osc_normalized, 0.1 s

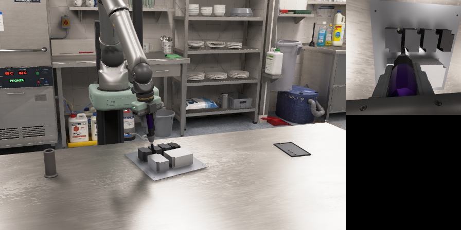R 492 61 145, -2 14 -99, -32 94 14, 31. Base. Camera 1755 -285 595, -90 31 -29, 32 95 2

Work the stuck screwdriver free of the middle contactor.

[0.003, -0.004, -0.007, 0.011, 0.001, 0.001, 0.97, 0.000, 0.000, 0.000]
